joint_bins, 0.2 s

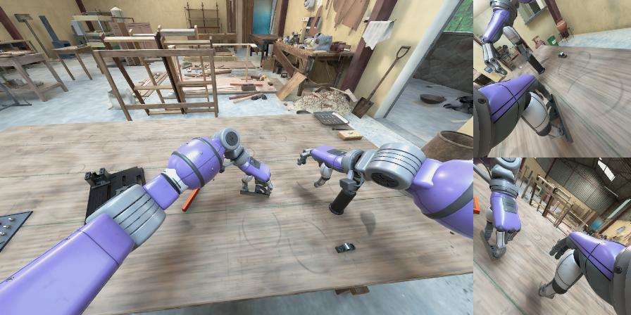R joints 54 74 -33 122 46 -45 36, 520 -274 144, 26 5 -97, 93 25 26, 70, tips 15 4 125, 24 89 125, 6 89 126, -10 40 66. L joints 88 1 -57 56 82 -78 -66, 527 -110 56, -2 -4 -100, 28 96 -5, 40, tips 15 -9 124, 15 -85 125, 7 -43 64, -10 -42 57. Torso joints 387. Base. Head -5 41. Camera 184 -7 515, 75 -7 -65, -9 -100 0

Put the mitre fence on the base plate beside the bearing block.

128 128 128 128 128 128 128 186 128 128 128 128 128 128 128 128 128 128 128 128 130 129 124 129 132 130 129 66 128 128 128 128 128 128 128 128 128 128 128 128 128 128 128 128 128 128
